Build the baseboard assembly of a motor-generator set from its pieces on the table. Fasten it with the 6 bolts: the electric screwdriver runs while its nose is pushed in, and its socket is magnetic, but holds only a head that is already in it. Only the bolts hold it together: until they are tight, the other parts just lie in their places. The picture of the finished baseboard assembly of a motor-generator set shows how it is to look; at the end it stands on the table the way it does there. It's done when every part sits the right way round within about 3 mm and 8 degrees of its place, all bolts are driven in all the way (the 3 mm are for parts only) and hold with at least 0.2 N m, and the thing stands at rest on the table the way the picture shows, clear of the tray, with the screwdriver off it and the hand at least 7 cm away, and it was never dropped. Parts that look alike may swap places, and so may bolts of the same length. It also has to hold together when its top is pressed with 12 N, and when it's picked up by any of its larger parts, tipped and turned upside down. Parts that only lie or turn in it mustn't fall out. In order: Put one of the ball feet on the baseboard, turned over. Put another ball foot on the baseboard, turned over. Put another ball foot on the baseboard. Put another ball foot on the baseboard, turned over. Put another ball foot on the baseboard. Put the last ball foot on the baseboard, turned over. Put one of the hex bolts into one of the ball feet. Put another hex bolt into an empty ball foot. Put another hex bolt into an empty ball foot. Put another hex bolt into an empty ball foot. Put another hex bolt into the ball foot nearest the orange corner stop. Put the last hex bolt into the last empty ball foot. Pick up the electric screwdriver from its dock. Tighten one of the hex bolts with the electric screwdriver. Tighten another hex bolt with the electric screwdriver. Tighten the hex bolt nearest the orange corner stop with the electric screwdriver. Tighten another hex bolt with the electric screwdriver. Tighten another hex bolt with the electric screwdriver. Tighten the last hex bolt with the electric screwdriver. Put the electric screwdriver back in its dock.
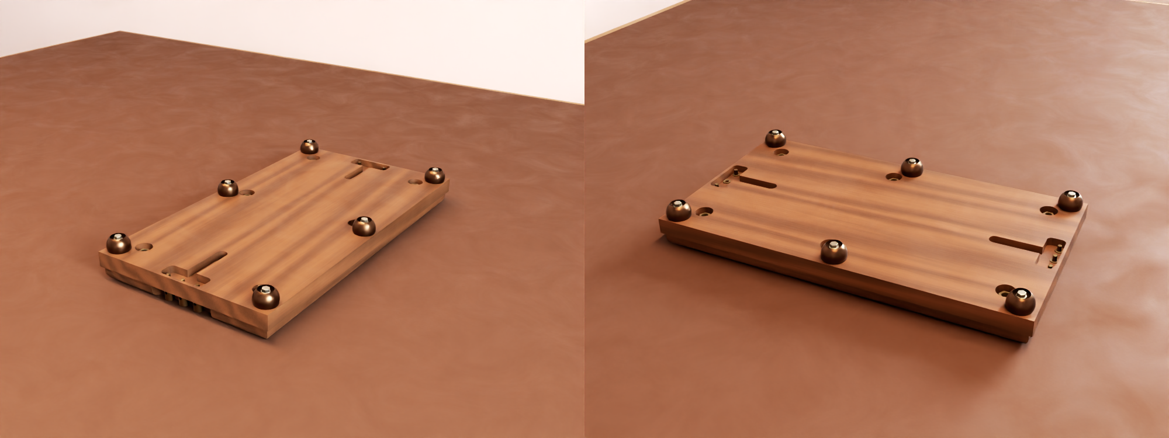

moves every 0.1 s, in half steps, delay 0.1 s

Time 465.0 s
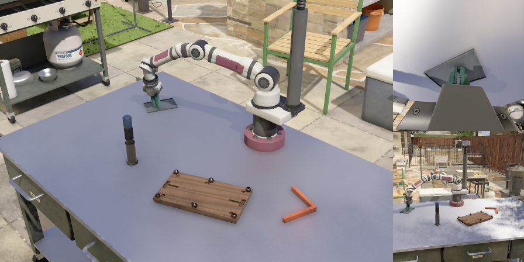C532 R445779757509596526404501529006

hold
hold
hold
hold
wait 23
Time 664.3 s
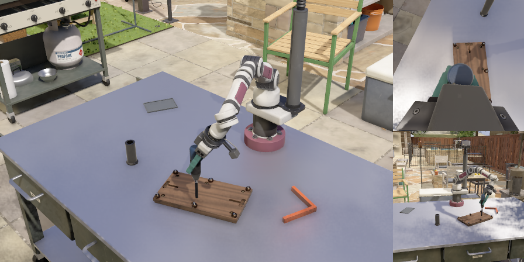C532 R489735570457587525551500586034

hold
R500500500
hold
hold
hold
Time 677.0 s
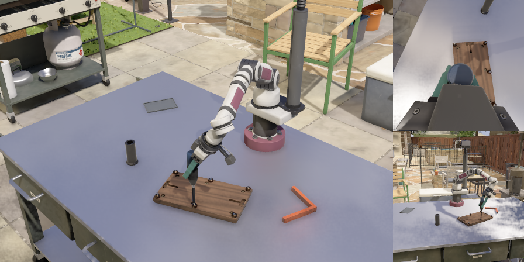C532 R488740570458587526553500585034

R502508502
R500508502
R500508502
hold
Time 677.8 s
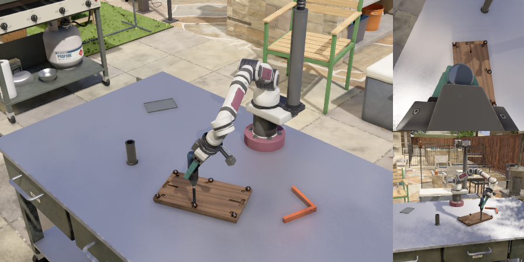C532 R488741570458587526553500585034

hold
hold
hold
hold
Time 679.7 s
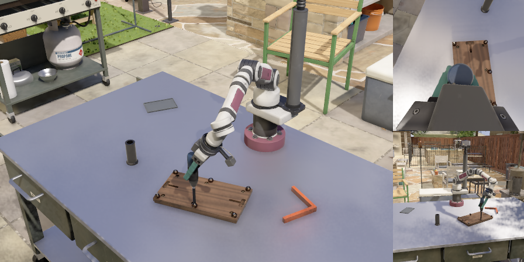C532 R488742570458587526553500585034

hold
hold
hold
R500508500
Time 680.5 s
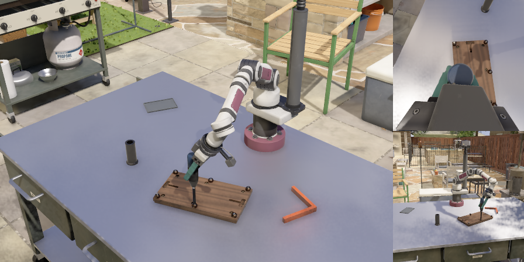C532 R488742570458587526553500585034

R500508502
hold
hold
hold
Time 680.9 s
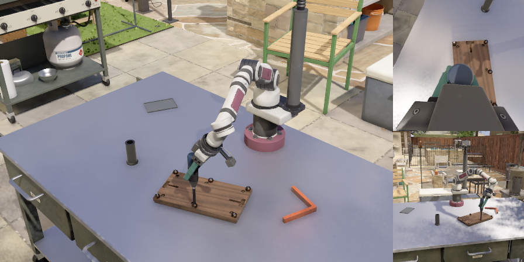C532 R488742570458587526553500585034

R500510500
hold
hold
R498508502
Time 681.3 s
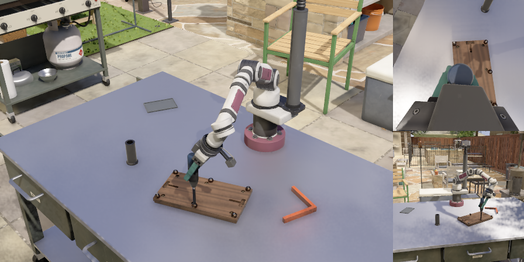C532 R488742570458587527553500585034

hold
hold
R500510502
hold
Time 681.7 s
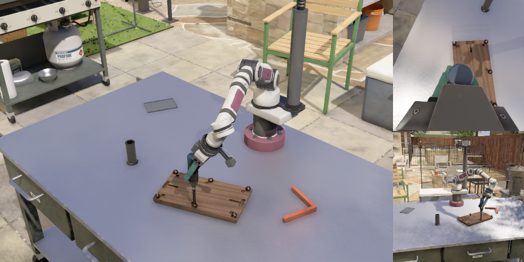C532 R488743570458587526553500585034

hold
hold
hold
hold
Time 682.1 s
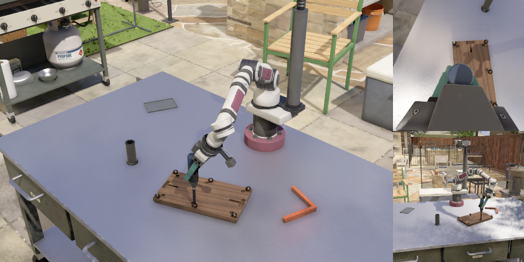C532 R488743570458587526553500585034

hold
hold
R498510500
hold
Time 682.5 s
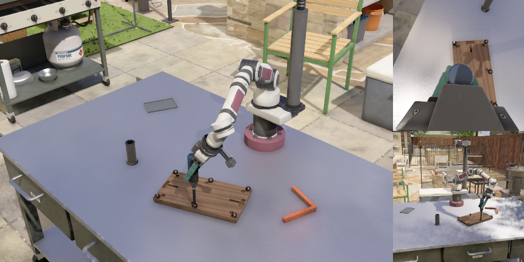C532 R488743570458587526553500585034

hold
R500508502
hold
hold
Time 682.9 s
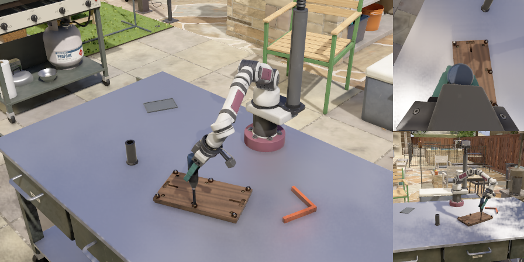C532 R488743570458587526553500585034

hold
R498510502
hold
hold
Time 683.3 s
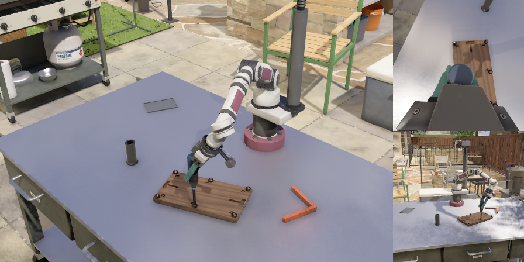C532 R488743570458587526553500585034

hold
hold
hold
hold
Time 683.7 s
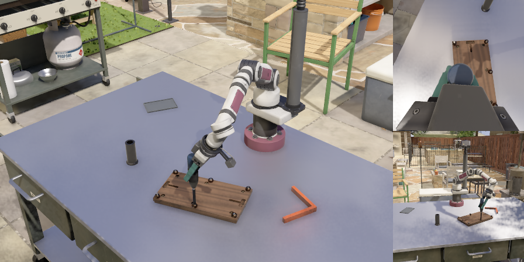C532 R488743570458587526553500585034

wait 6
R500506500
R500502500
R498500502
R498498502
R498498500
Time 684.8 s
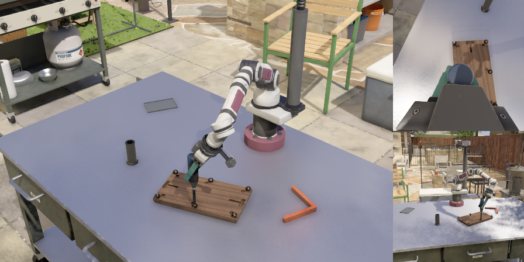C532 R488742570458587526553500585034

hold
R500500500
hold
R502498502
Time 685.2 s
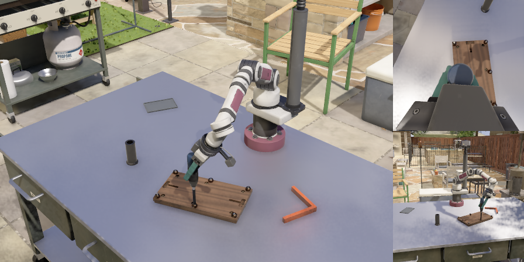C532 R488742570458587526553500585034

R500496504
hold
R498494502
R498492500
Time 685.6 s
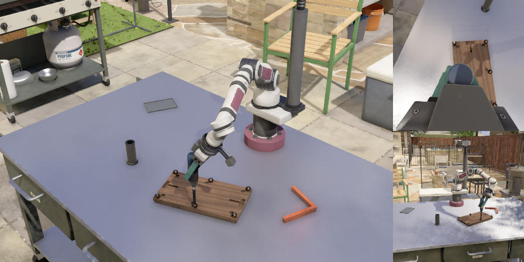C532 R488742571458587526553501585034

R500490500
hold
hold
R500494500
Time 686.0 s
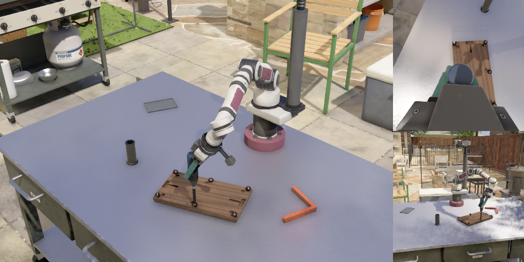C532 R488741571458587526553500585034

hold
hold
hold
hold
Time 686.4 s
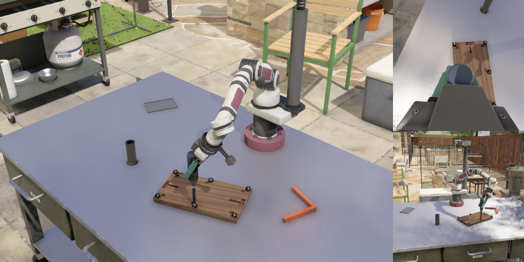C532 R488741571458587527553500585034

hold
hold
hold
hold
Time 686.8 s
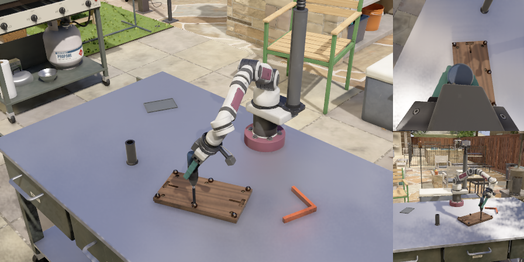C532 R488741571458587527553500585034

hold
hold
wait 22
R500492500
R498484500
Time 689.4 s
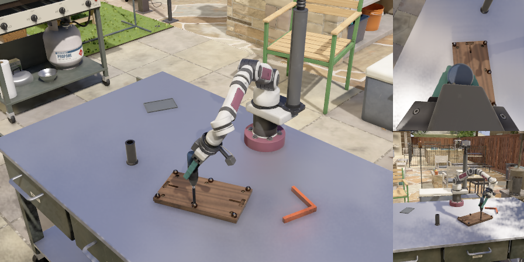C532 R488741571458587527553500585034

R488478503
R473474509
R455474516
R440476524
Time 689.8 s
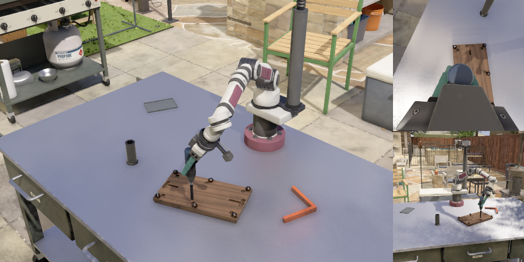C532 R484736572458587527553500585034

R425486533
R417496536500498500500
R419500534
R425500531500498502500
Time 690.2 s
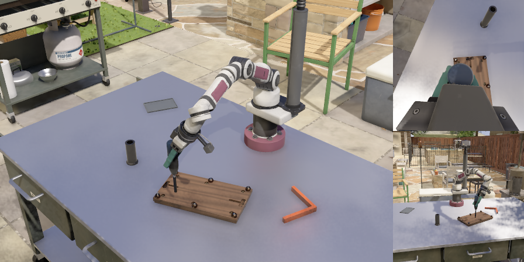C532 R467734579459587526553499585034

R440504526
R460506518
R479508510
R492508503
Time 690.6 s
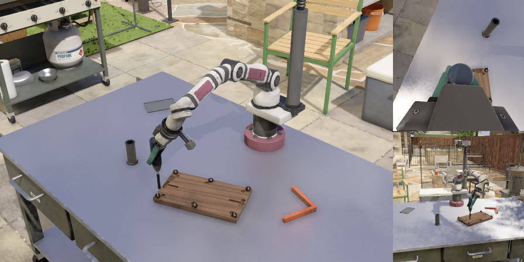C532 R456735584458587526552500585034

hold
hold
hold
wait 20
R500502500
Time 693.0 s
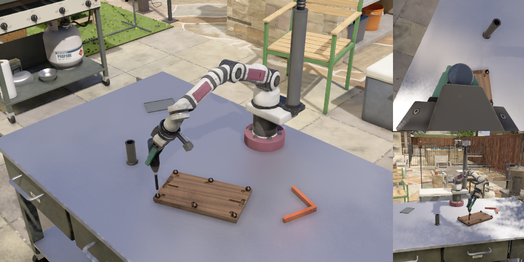C532 R455736584458587526552500585034

R500506500
R500508500
R500508500
R500510498
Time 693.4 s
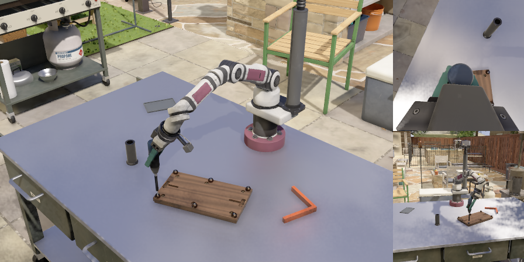C532 R455738584458587526552500585034

R500508498
R502506500
R502504500
hold
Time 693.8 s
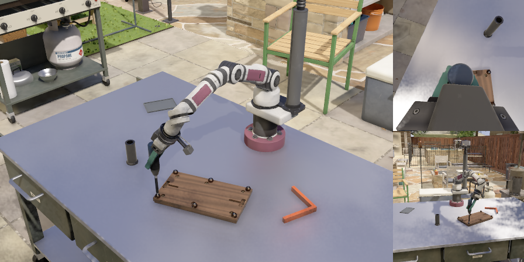C532 R455740584458587526552500585034

hold
hold
hold
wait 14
R500500502
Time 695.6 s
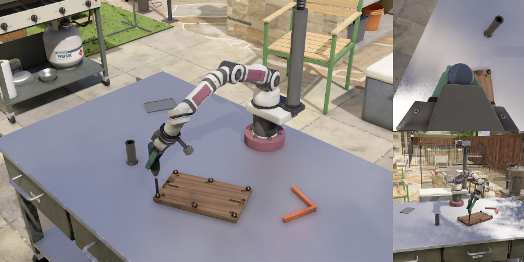C532 R455740584458587526552500585034

R498500502
R496500502
R498502502
R500504500
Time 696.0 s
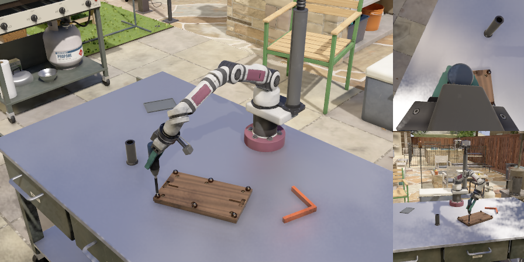C532 R455740584458587526552500585034

R500508500
hold
hold
hold
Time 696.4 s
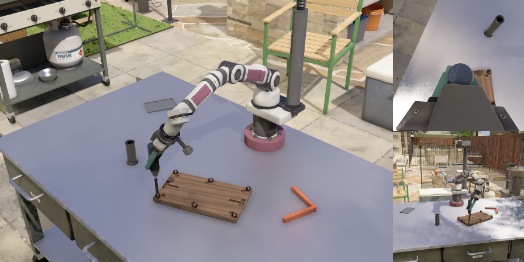C532 R455740584458587526552500585034

R500506502
R500506502
hold
hold
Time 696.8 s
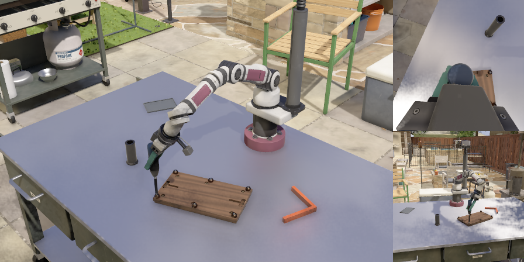C532 R455741584457587525552501585034

hold
hold
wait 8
R500506500
hold
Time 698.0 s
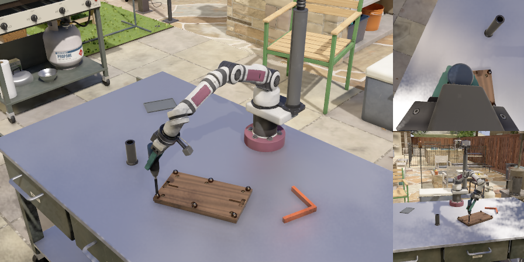C532 R455741584458587526552500585034

R500506502
R500508502
hold
hold
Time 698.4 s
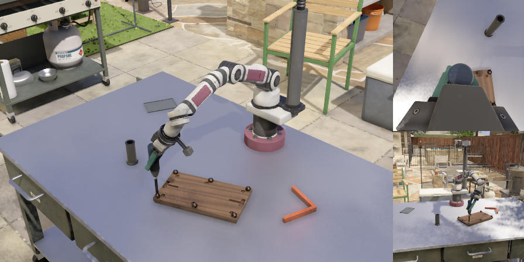C532 R455741584458587526552500585034

hold
R498508500
hold
hold
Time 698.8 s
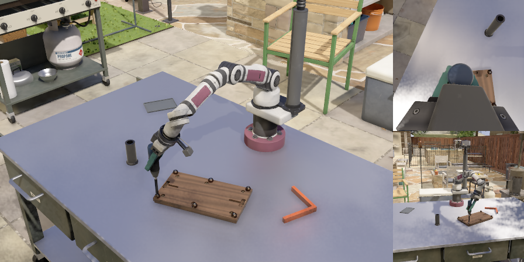C532 R455742584458587526552500585034

R500508502
hold
hold
hold
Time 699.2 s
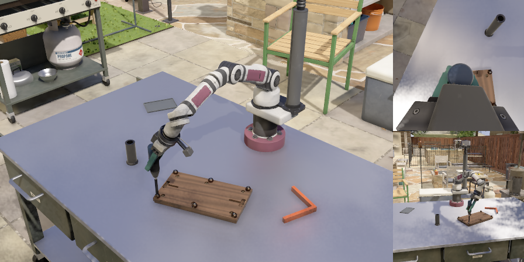C532 R455742584458587526552500585034

hold
R498508500
hold
R500508502
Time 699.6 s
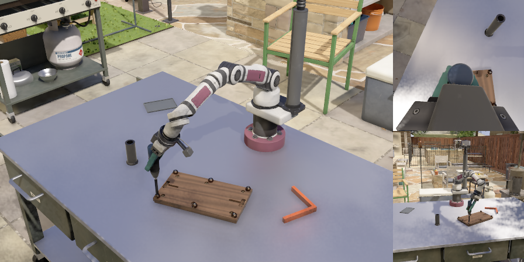C532 R455742584458587526552500585034

R500508502
hold
hold
hold
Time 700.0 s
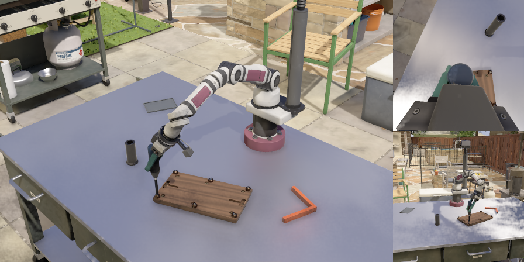C532 R455742584458587526552500585034

R498510500
hold
R500508502
hold
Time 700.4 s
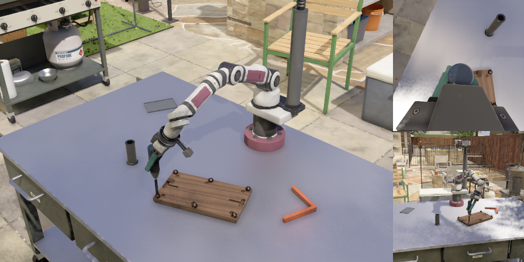C532 R455742584458587526552500585034

hold
hold
R498510502
hold
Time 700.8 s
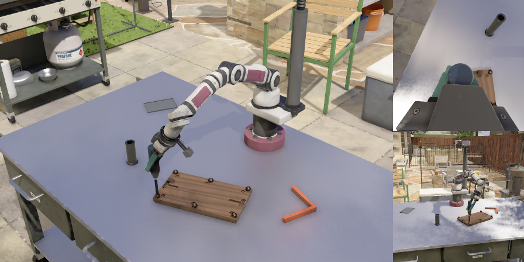C532 R455742584458587526552500585034

hold
hold
hold
hold
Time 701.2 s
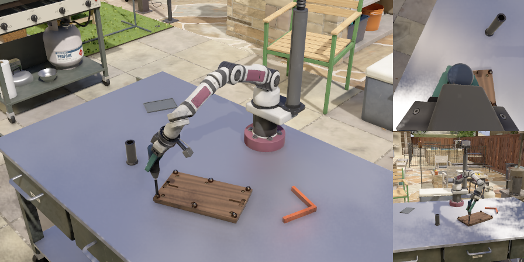C532 R455743584458587526552500585034

R500510500
hold
hold
hold
